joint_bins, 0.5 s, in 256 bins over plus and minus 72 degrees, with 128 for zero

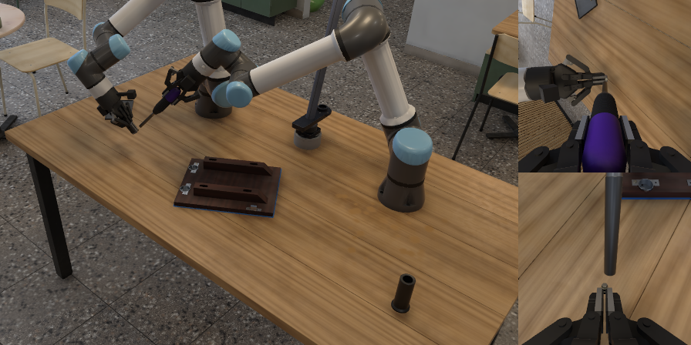R joints -29 10 117 96 74 24, 467 -420 858, -29 48 -83, 85 53 1, 2. L joints 54 26 93 162 87 85, 391 -287 999, 35 -57 -74, -37 65 -67, 32. Camera 1465 943 1866, -64 -50 -59, -64 77 4

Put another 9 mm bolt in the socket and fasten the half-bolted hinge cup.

128 127 128 126 127 130 0 128 128 128 128 128 128 63
